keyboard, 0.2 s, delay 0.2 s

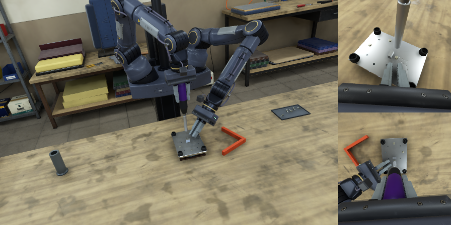R -1 453 886, 0 100 0, -97 0 -23, 32. L 30 644 904, -60 69 -40, -55 0 83, 9. Base. Camera 688, -6 50 86, 99 12 0

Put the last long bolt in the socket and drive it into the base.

R> a1 r29 s6 x32 L> d15 r21 w7 i1 q1 z4
